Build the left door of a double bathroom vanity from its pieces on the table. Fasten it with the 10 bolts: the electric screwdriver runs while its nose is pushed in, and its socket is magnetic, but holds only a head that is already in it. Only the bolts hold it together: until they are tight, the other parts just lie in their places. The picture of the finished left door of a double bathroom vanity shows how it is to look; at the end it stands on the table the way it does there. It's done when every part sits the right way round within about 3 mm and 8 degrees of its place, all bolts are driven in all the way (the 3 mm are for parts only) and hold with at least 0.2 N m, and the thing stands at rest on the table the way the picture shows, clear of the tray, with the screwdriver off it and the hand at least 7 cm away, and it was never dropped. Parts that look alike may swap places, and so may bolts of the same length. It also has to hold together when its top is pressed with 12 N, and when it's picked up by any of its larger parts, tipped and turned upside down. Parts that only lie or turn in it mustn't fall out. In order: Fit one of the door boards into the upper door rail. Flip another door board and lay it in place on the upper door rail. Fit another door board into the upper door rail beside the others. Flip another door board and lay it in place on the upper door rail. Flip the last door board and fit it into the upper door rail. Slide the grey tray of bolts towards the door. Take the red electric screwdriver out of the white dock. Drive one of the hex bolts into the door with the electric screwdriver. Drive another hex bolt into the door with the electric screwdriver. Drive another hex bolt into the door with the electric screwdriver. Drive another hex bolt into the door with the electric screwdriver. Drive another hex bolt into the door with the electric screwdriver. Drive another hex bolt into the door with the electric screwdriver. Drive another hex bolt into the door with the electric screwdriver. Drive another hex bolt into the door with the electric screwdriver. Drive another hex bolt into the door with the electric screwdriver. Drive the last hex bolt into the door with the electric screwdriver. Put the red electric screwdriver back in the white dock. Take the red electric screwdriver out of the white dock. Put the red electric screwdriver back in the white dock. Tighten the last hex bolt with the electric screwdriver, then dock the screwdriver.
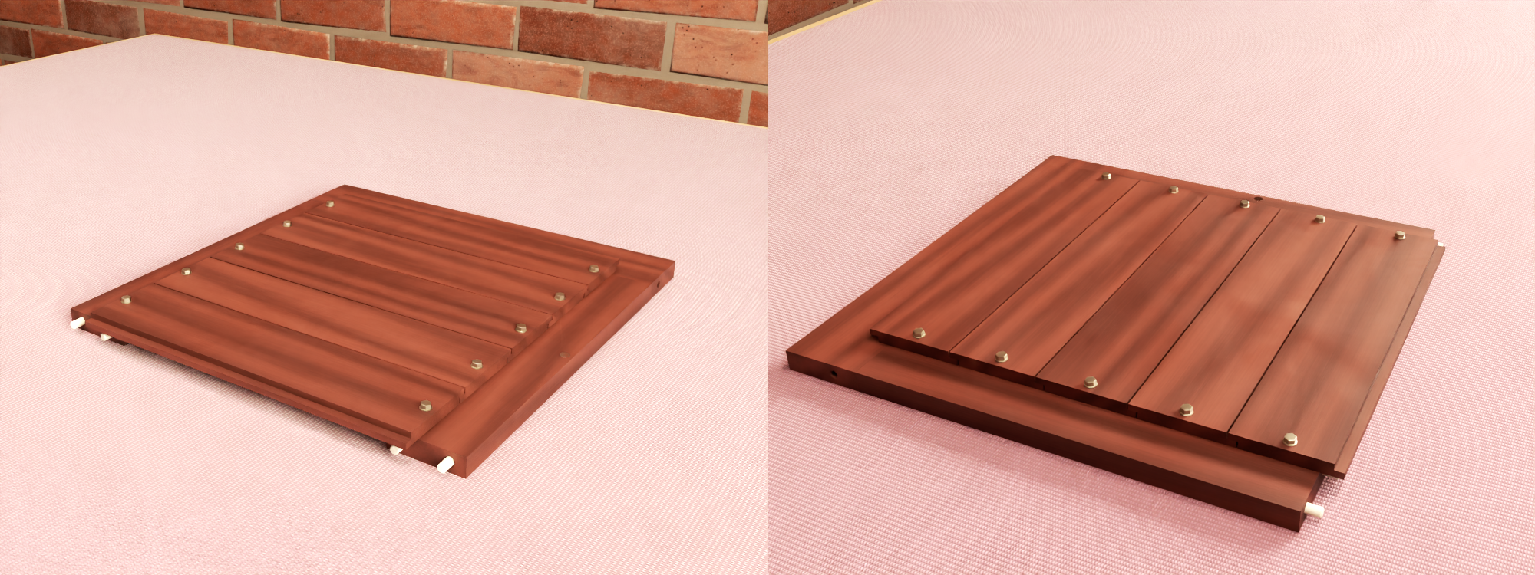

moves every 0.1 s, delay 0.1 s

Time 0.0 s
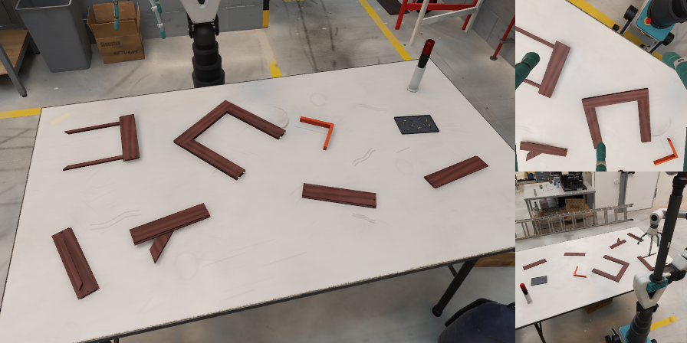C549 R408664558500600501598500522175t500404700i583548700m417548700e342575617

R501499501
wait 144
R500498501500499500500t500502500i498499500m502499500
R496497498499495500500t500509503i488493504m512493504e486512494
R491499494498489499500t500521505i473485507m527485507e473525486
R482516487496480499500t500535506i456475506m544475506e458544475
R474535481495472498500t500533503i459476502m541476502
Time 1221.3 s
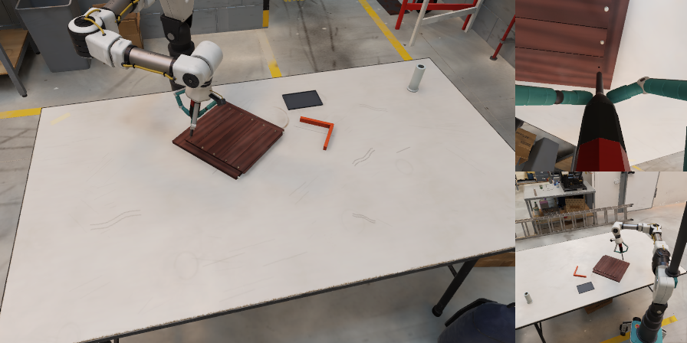C549 R444722503474595516416485448018t500483667i514505667m487506667e377648515

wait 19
R500498502
R499503502
R498507503
R498509503500499499500
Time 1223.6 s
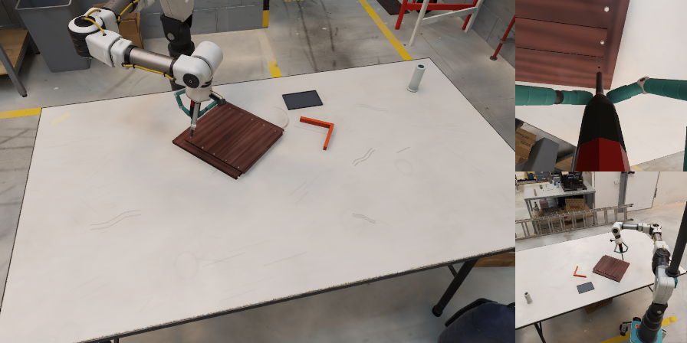C549 R444723503474595516416485448018t500483667i514505667m487506667e377648515

R499508502
hold
hold
hold
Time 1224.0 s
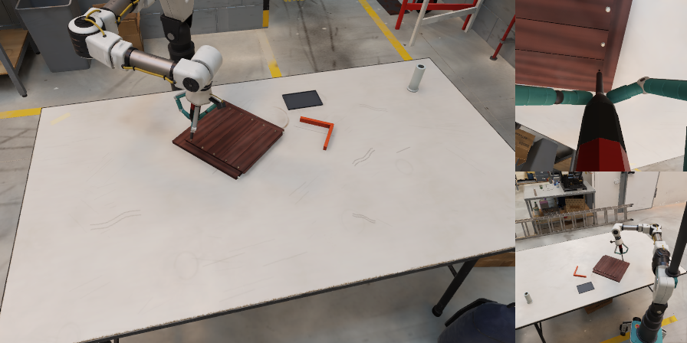C549 R443726503474595516416486447018t500483667i514505667m487506667e377648515

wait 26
R499498502
hold
R499499502
R499499502
hold
R500499502
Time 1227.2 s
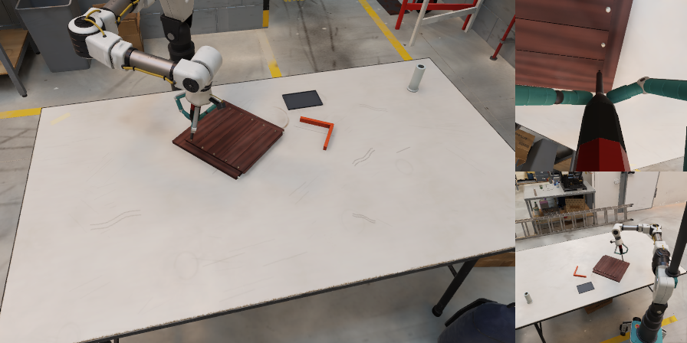C549 R443726503474595516416486447018t500483667i514505667m487506667e377648515

R500499501
R501499501
hold
R501499501
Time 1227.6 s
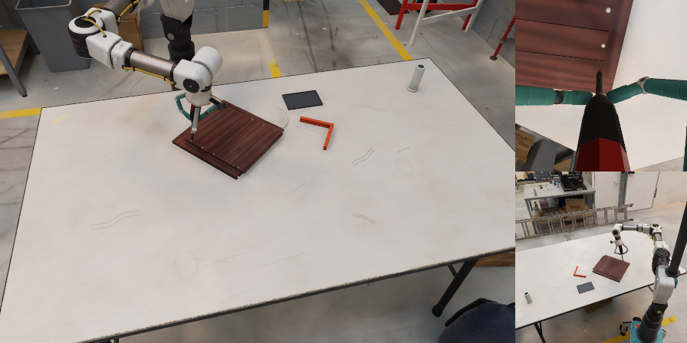C549 R444727503474595516416486447018t500483667i514505667m487506667e377648515

hold
R501499500
hold
hold
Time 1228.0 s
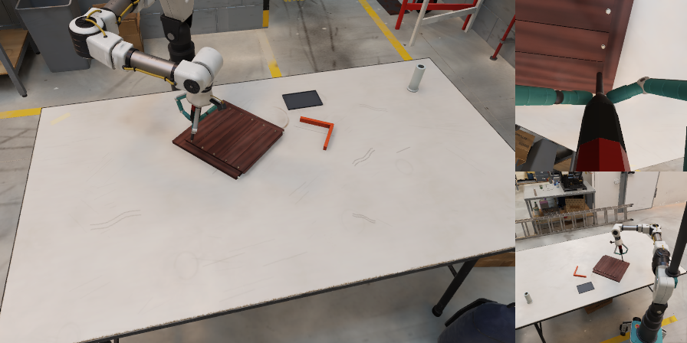C549 R444727503474595516416486447018t500483667i514505667m487506667e378649515

R498498502498500498500
R495497505496500495500
R492497507495500493500
R490497508494500491500
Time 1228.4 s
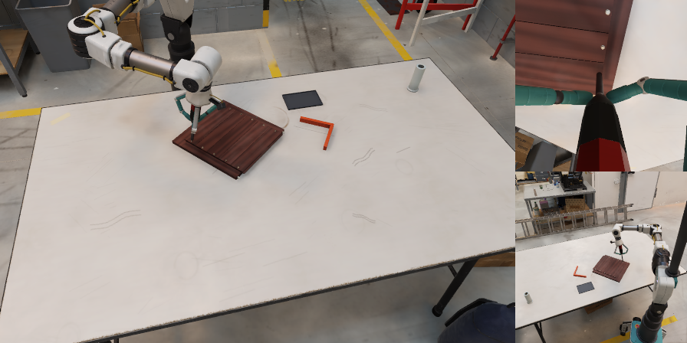C549 R444727503476596514416487447018t500483667i514505667m487506667e376649516

R490498508494500491500m509494493
R491498507494501491500
R491497507494501491500
R491497507494500491500
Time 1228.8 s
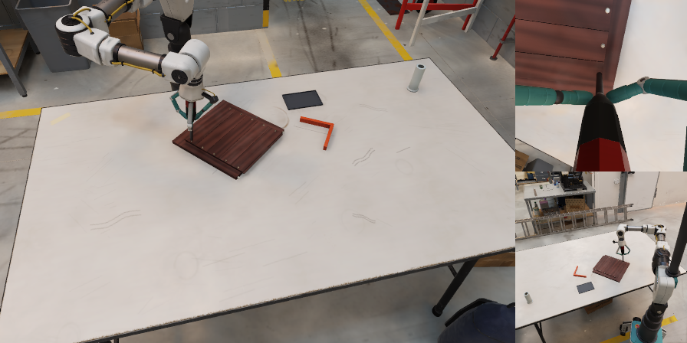C549 R441728505486599506415492449018t500483667i514505667m487506667e365649520

R492498507494500492500
R493499506495500493500
R495500505
R497501503
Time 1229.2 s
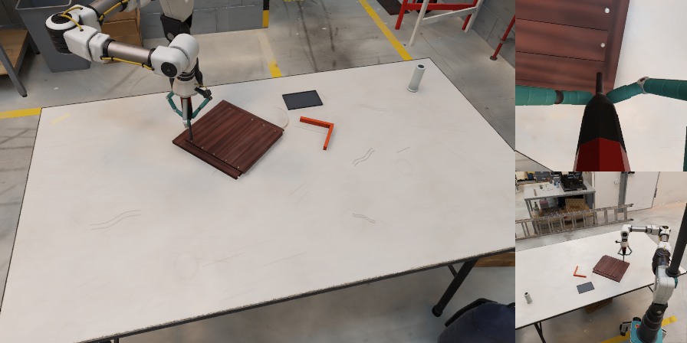C549 R439728506494600501414495449018t500483667i514505667m487506667e358650523

R499501502
hold
hold
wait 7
Re508442499
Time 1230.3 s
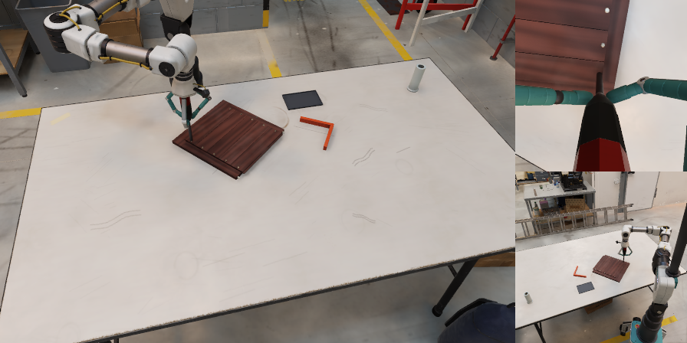C549 R439729507495600500414496449018t500483667i514505667m487506667e357650524

hold
hold
R501505503t500513493
hold
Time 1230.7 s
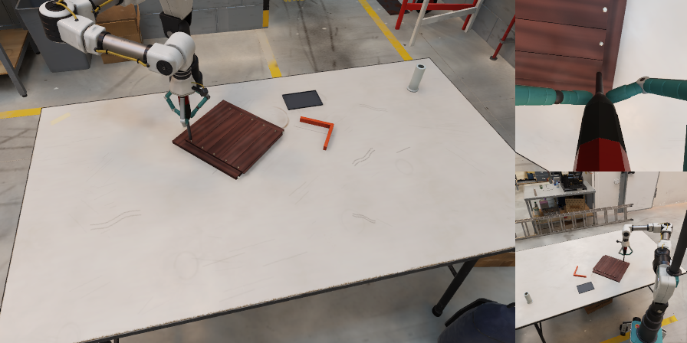C549 R438727506495600500414496449018t500483667i514505667m487505667e356642524

Rt500514492
Rt500515491
hold
Rt500514492
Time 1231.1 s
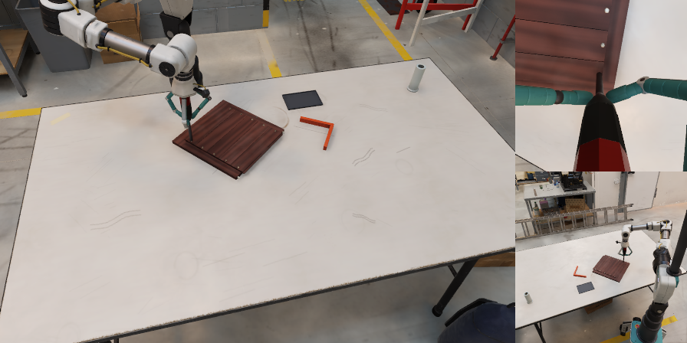C549 R439729507495600500414496449018t500483667i514505667m487506667e359636524

hold
hold
Rt500515492
hold
Rt500514492
Ri486488488
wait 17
Ri485489489
hold
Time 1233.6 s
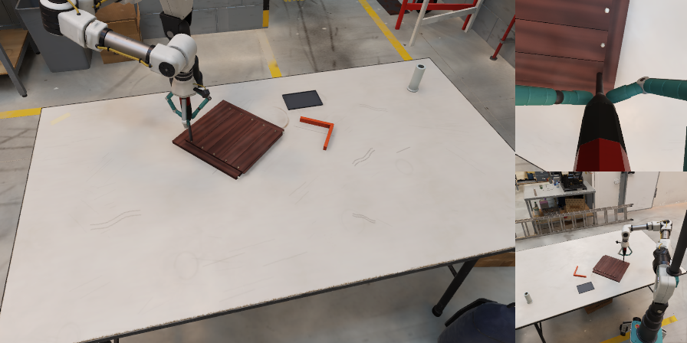C549 R439729507495600500414496449018t500483667i514505667m487506667e358636524

R499501501
R499504501
R499505501
R500506501m509494494
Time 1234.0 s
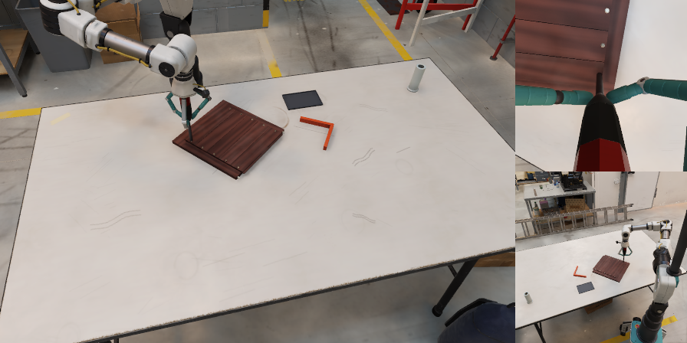C549 R439729507495600500414496449017t500484667i514506667m487506667e359636524

Rt500515492
Rt500515491
R499503501
R499503501t500514492
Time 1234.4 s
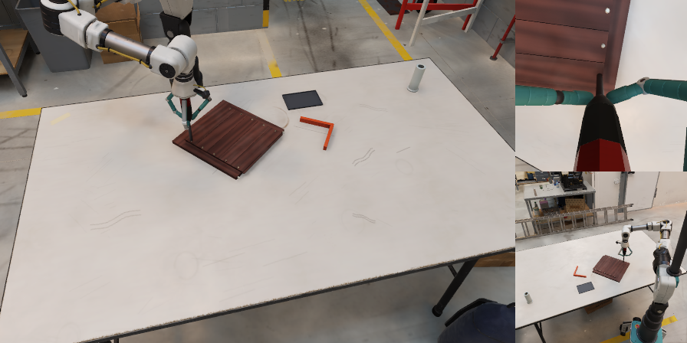C549 R439730507495600500414496449017t500484667i513506667m486506667e359636523

hold
hold
hold
hold
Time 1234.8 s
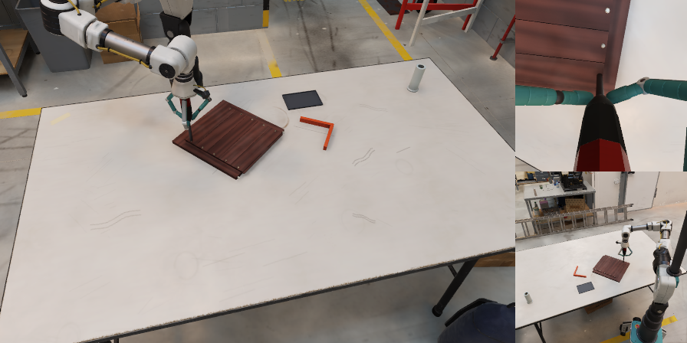C549 R439730507495600500414496449017t500484667i513506667m486506667e359636523

hold
R499503501
hold
hold
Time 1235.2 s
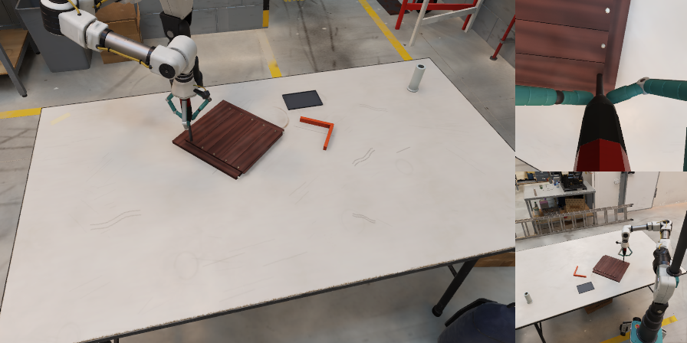C549 R439730507495600500414496449017t500484667i513506667m486506667e359636523

hold
hold
hold
R499503501
